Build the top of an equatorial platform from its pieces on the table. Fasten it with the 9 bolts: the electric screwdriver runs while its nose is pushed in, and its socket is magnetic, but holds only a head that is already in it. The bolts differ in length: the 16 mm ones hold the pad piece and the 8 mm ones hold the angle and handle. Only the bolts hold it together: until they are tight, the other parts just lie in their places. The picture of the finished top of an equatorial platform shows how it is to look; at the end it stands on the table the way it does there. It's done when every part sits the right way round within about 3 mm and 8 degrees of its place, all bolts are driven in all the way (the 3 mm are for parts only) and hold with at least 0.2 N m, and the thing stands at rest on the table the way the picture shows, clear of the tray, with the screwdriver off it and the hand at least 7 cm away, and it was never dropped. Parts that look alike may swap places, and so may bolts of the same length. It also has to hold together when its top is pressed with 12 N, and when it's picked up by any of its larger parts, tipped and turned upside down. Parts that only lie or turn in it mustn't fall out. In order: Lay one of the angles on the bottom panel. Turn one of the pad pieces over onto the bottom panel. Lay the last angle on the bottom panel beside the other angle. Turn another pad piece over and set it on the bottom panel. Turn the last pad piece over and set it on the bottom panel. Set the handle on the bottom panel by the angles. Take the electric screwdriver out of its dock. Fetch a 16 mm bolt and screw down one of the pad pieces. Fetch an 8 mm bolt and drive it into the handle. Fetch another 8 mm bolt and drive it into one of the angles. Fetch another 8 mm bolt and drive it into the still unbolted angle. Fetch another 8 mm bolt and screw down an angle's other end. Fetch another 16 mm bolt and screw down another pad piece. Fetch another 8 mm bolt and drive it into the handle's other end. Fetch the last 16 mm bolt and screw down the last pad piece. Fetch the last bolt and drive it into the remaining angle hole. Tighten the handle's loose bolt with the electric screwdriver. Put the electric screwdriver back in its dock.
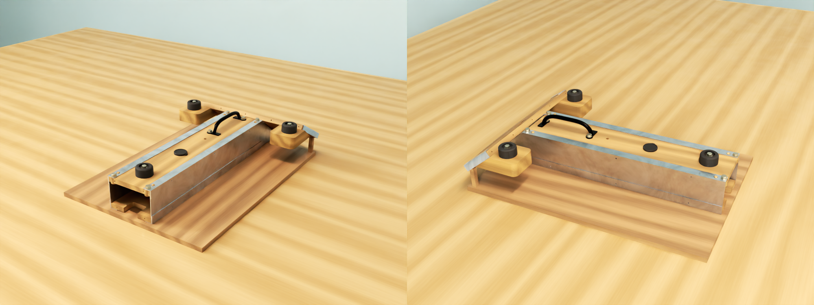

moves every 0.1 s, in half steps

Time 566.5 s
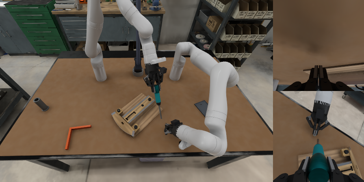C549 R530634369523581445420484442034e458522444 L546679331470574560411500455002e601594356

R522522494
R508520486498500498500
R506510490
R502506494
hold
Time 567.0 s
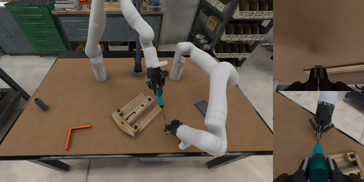C549 R534638367525579444420484442034e463524445 L546679331470574560411500455002e601594356

hold
hold
hold
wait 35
R502502498
R506508494
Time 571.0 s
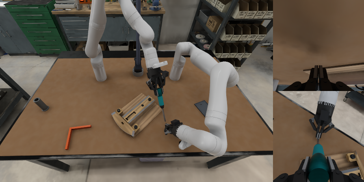C549 R534639367525579444420484442034e464524444 L546679331470574560411500455002e601594356

R506510492
R506508492 L500498500
R504506494
R502506496
R500504496494486508500
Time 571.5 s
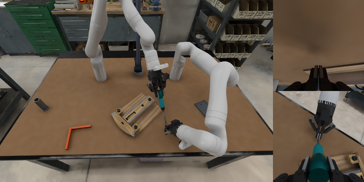C549 R535641365526579444421484441034e466526444 L546679331470574560411500455002e601594356

R500502498488468522500e492498482
R500500500486456530500
R500498498487454532500
R500500498484454530500
R500498500487454532500 L500498500500500500500
